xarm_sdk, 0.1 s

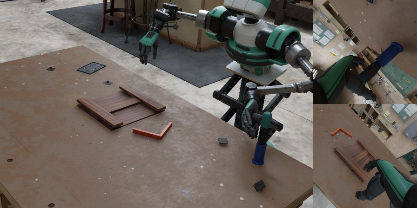R 571 -232 932, 0 0 -100, 97 26 0, 72, tips 15 3 124, 23 90 125, 6 91 125, -10 40 66, -21 39 59. L 622 509 907, 16 98 -8, -96 17 21, 96, tips 15 12 123, 21 -106 124, 4 -106 125, -13 -107 122, -27 -103 103. Base. Camera 1857 1247 1714, -60 -65 -47, -76 65 5
right.set_servo_cartesian([571.1, -232.0, 931.7, 179.9, 0.0, 105.0])
right.set_gripper_position(637)
right.move_thumb(15.4, 3.5, 124.4)
right.move_index(23.3, 90.0, 125.3)
right.move_middle(6.2, 90.7, 125.5)
right.move_ring(-10.0, 40.0, 66.0)
right.move_little(-21.3, 38.8, 59.2)
left.set_servo_cartesian([622.2, 508.6, 907.4, 110.3, 77.2, -169.1])
left.set_gripper_position(850)
left.move_thumb(14.8, 12.4, 122.8)
left.move_index(21.5, -105.6, 123.9)
left.move_middle(3.6, -106.2, 125.4)
left.move_ring(-12.6, -106.9, 121.6)
left.move_little(-27.5, -102.9, 103.0)
base.move(0.0, 0.0, 0.0)

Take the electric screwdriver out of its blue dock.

right.set_gripper_position(635)
right.move_thumb(15.3, 3.6, 124.4)
right.move_middle(6.2, 90.8, 125.4)
right.move_ring(-10.1, 40.0, 66.1)
right.move_little(-21.3, 39.2, 58.7)
left.set_servo_cartesian([622.5, 509.1, 907.8, 110.5, 77.3, -169.0])
left.move_thumb(14.8, 12.5, 122.7)
left.move_middle(4.1, -106.5, 124.7)
left.move_ring(-12.6, -107.0, 121.6)
left.move_little(-28.1, -103.6, 102.7)
base.move(-0.1, 0.0, 0.0)
